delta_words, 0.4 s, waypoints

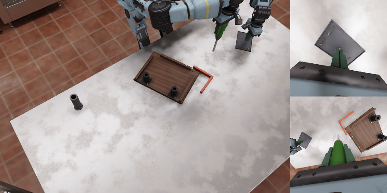R 369 886 857, 0 100 1, -82 0 -58, 33. L 649 1169 1062, -2 100 -1, -19 0 98, 2. Base. Camera 1961, 1 88 48, 100 -1 0

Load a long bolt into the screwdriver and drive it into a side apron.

R up 1 close 33 L left 67 up 29 near 45 tipnear 8 ccw 5 tipleft 18 close 2 B500500500
